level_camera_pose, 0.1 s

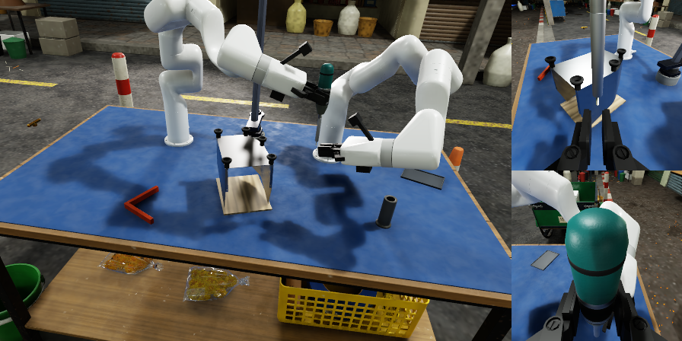R 178 298 870, 94 32 -15, -16 0 -99, 34. L 222 455 849, -85 24 47, 48 0 88, 11. Camera 705, 2 53 85, 100 -4 0
R545575467594532485484500401034 L556614462415524547548500588011

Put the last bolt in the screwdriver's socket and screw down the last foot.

R544574467594532485484500401024
